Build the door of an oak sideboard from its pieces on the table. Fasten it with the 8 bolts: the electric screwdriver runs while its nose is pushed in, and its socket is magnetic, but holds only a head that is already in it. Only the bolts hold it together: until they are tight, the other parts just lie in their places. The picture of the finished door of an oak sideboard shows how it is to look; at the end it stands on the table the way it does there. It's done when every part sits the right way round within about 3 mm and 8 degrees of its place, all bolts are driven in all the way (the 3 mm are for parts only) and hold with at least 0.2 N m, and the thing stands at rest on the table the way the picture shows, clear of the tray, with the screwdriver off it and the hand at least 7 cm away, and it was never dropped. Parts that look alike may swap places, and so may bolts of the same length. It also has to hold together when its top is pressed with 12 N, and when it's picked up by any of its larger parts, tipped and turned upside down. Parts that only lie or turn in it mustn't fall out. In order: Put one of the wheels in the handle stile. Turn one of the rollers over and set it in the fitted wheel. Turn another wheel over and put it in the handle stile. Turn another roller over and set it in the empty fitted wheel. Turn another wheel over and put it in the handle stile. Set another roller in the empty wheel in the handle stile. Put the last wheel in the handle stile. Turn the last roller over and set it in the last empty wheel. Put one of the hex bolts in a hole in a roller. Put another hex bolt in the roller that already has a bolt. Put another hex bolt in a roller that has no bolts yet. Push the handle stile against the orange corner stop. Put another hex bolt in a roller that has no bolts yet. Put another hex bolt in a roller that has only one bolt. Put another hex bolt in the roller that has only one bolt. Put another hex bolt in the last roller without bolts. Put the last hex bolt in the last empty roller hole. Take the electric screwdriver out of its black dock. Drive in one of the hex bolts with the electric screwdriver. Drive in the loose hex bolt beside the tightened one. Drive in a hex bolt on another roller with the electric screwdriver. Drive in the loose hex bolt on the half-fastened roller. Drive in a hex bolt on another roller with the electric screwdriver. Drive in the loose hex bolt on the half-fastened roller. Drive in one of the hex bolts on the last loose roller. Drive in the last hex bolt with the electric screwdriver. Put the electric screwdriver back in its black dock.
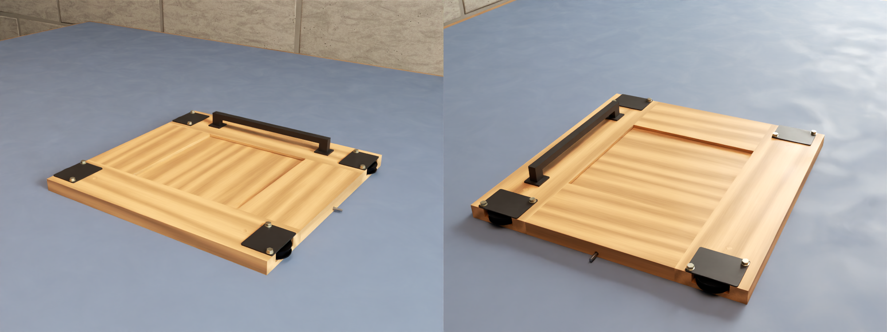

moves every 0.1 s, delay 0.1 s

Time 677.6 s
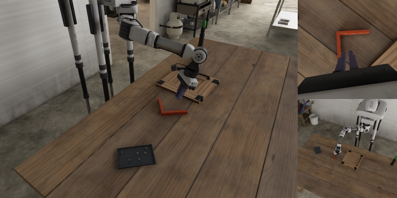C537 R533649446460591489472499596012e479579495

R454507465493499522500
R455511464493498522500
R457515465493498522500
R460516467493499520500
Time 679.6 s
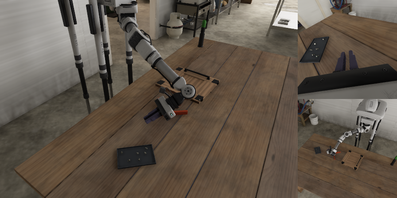C537 R497658418417549473469500595012e489595495

B509478500
B512471501
R500501500 B515465501
B516462501
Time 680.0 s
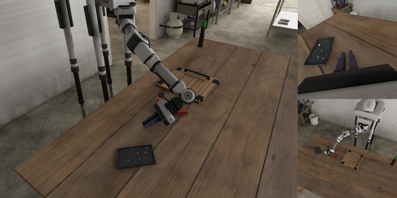C537 R495659406417549473468500595012e487595483

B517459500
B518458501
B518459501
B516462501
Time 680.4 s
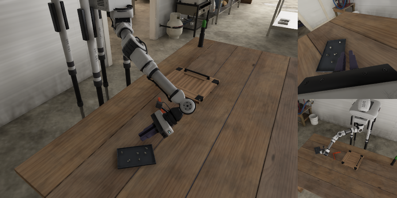C537 R492659388417549473468500595012e484595465

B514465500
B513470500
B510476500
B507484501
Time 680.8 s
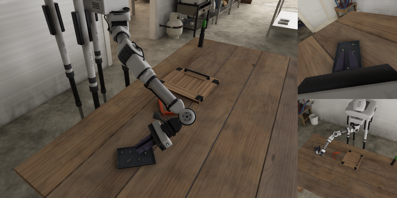C537 R489659374417549473468499595012e481595452

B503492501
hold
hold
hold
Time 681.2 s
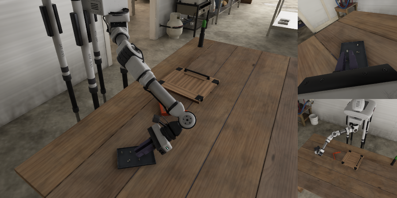C537 R489659373417549472468500595012e481595450

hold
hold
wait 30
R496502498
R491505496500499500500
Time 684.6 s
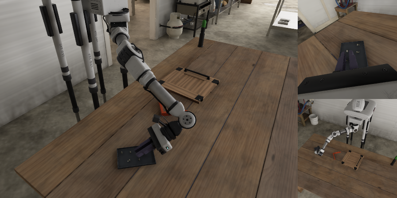C537 R489659373417549472468500595012e480595450

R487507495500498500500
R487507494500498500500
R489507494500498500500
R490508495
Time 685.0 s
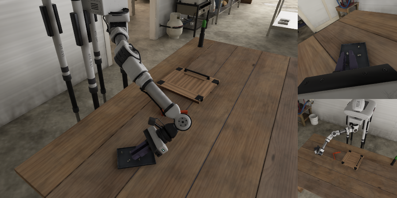C537 R484661371418549471466500594012e477595449

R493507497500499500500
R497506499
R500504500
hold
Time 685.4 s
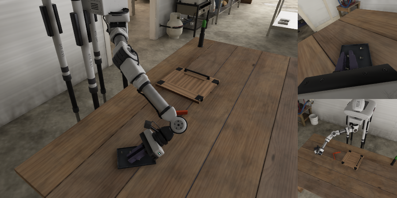C537 R481664369418549470465500594012e476596449

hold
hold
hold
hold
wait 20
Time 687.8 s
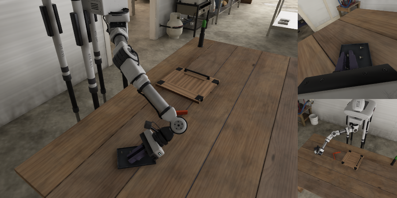C537 R482664369418549469465500594012e476596449

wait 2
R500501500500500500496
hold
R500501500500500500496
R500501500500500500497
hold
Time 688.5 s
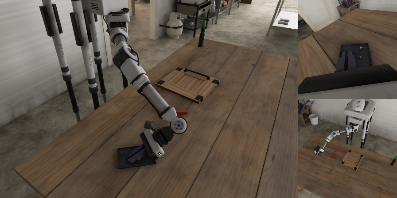C537 R482664369418549469465500594005e476596449

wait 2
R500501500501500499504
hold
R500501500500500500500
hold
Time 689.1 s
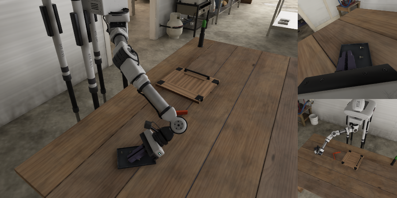C537 R482664369419549470465500594005e476596449

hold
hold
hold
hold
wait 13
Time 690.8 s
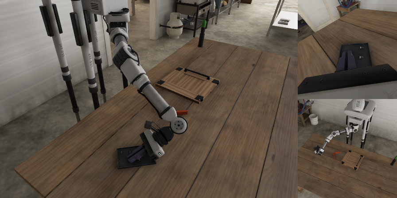C537 R482664370418549469465500594005e476596449

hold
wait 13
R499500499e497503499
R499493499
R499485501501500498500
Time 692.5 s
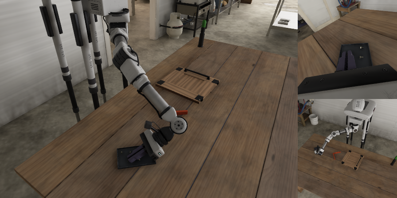C537 R481664369418549469465500594005e475597449

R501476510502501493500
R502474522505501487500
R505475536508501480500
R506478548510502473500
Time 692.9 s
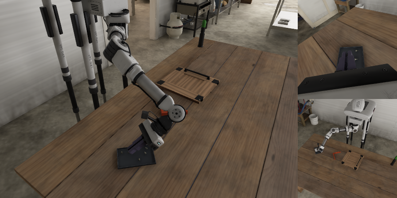C537 R483654378428564473465500594005e462582448

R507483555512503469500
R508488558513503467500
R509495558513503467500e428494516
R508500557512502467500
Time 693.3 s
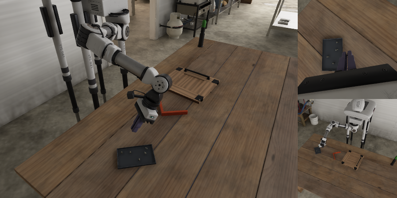C537 R486649400462592487468500595005e433572453

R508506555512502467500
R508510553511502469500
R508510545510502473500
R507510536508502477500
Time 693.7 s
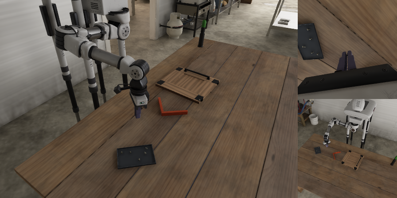C537 R489652421503600501470500595005e408580463

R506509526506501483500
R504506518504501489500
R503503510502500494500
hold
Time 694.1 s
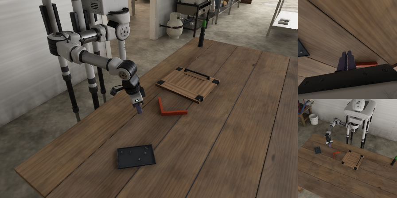C537 R491654430521598507472500596005e400588469

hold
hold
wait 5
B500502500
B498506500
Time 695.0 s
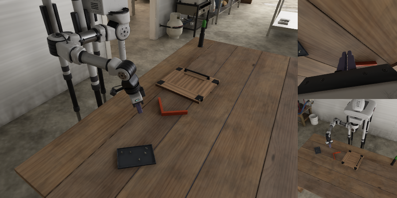C537 R491654430521597507471500596005e400588469

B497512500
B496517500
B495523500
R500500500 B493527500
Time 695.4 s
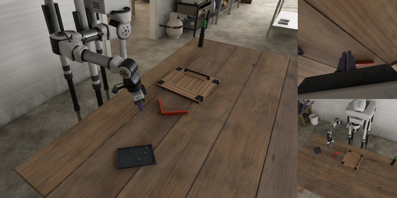C537 R494654436521597507471500596005e402588475

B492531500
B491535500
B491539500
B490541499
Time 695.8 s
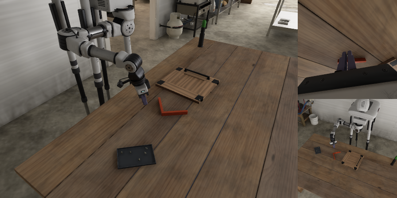C537 R498654449521597507471500596005e407588489

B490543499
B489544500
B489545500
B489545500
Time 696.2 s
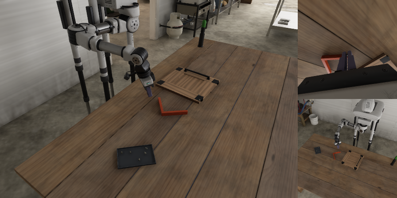C537 R505654467521597507471500596005e413588506

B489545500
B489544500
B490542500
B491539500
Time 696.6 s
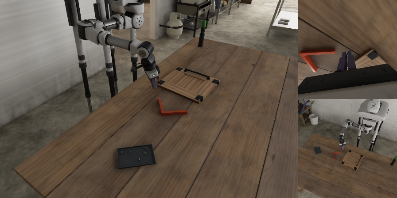C537 R511654484521597507471500596005e420588524

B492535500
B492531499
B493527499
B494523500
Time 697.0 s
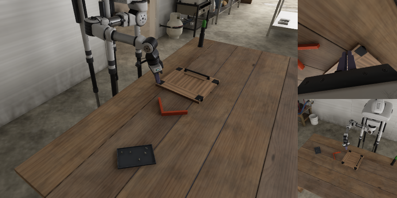C537 R516654497521597507472500596005e424588537

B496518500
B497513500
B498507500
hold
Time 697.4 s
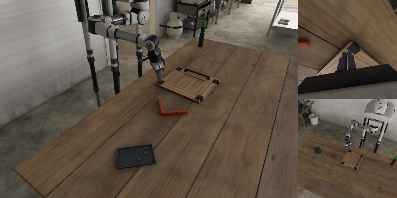C537 R518654502521597507472500596005e426588542

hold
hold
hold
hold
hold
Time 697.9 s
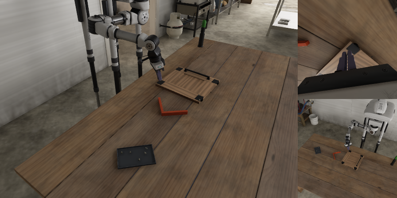C537 R518654503521597507472500596005e427588542

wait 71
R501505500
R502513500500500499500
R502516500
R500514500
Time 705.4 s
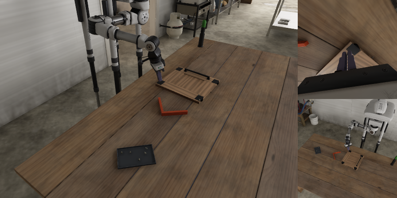C537 R519657503522597507471500596005e427590542

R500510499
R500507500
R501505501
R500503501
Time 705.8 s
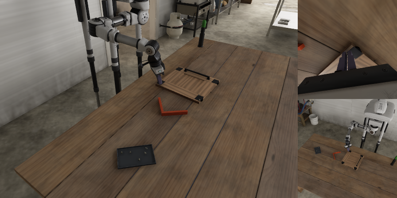C537 R519661502522597507472500596005e427592542

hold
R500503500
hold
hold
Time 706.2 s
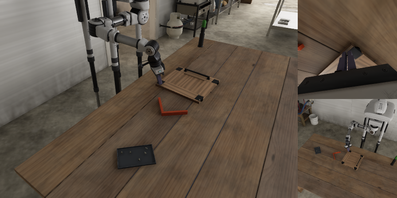C537 R519661502523597506472500596005e427592542

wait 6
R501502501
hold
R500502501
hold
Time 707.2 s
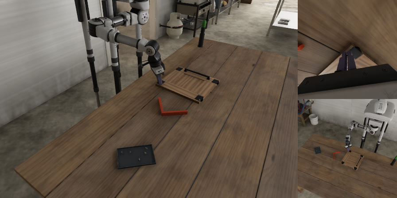C537 R519661503522597506472500596005e427592542

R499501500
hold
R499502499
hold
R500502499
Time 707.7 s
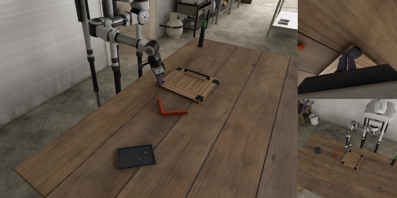C537 R519661503523597507471500596005e427592542

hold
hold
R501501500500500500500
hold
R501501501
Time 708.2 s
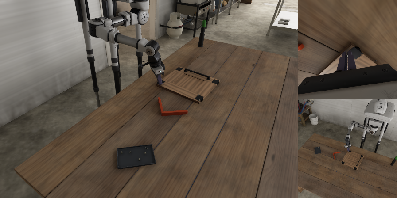C537 R519661502523597507471500596005e427592542

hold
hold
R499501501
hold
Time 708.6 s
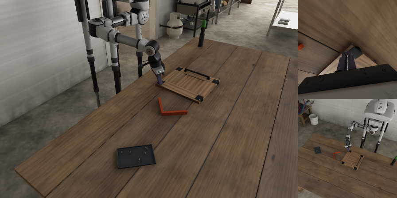C537 R519661503523597507471500596005e427592542

hold
R500501500
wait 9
R499501499
R498501499
R499501498
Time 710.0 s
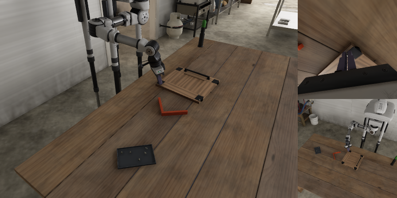C537 R519661503523597507471500596005e427592542

hold
hold
R501500499
hold
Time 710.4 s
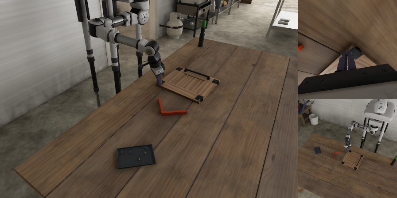C537 R518662502522597507471499596005e427592542

R502500500
R501500501
hold
R499500501
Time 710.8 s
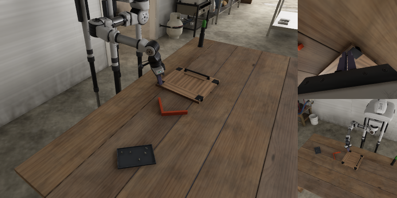C537 R519662503522597507471500596005e427592542

R499500501
R499500501
hold
R498500500
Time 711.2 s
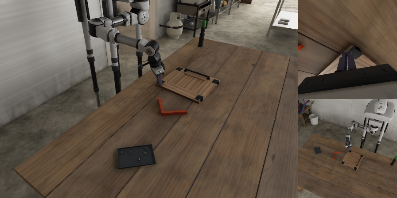C537 R519661503523597507471500596005e427592542

hold
R499500499
hold
R501500500
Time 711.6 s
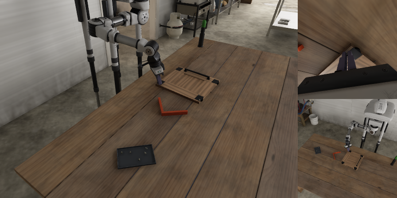C537 R518661503523597507471500596005e426592542

hold
R501500500
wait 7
R500500500500499500500
R500502500500491500500
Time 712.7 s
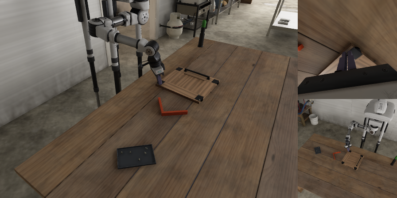C537 R518661503523597507471500596005e427592542

R501504499500483500500
R501504499500478500500
R501502499500478500500
R502501499500478500500
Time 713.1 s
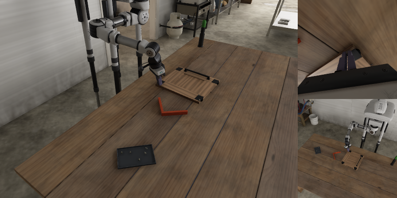C537 R518662502520597512449500586005e429593540

R502501499500478500500
R502501499500477500500
R502501499499477499500
R502501500499477499500e508505494
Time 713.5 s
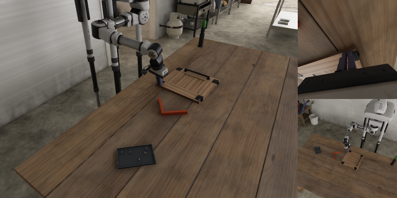C537 R519662502515597519425499566005e433593537

R502501500500478500500
R501502501500478500500
R501502501500478500500
R500501500500477499500
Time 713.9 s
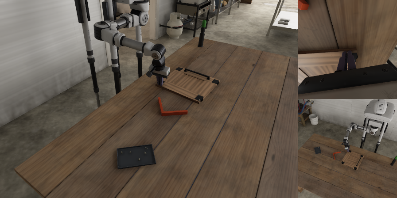C537 R519662502509597522408500539005e437594534

R500501500500477500500
R500501500500477500500
R500501500500478500500
R500501499500478500500
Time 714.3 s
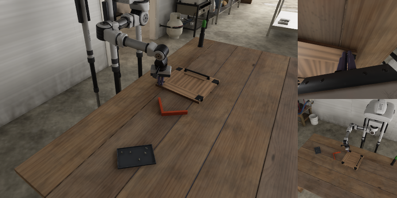C537 R519662502502597524400500508005e441594532

R501501499500478500500
R502501499499478500500
R502501499499478500500
R502501499499477500500
